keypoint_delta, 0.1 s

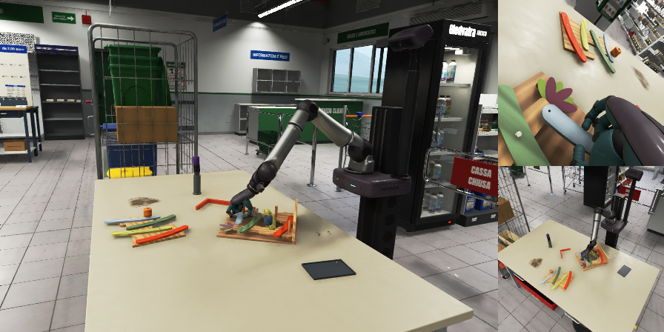R -23 542 1381, 3 100 4, -100 3 3, 12, tips 17 29 106, 17 66 107, 7 45 63, -10 43 56, -22 42 51. Base. Camera 573, 1 22 98, 100 -3 0

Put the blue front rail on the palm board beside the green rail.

R500503500488501501511500501t501510496i502490495m500499501r500500500l501499501 B500500500
